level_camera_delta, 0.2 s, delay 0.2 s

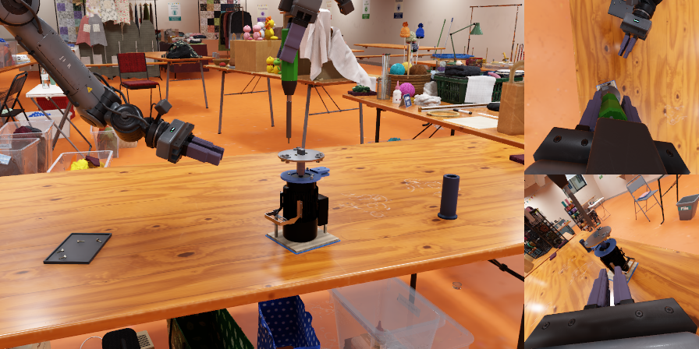R -103 281 1082, 93 33 -14, -25 32 -91, 12. L 49 65 1062, -34 94 -4, -9 1 100, 37. Base. Camera 1236, 0 29 96, 100 1 0

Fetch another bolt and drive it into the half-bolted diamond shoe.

R468514498530512511500 L558508481500500500463 B500500500
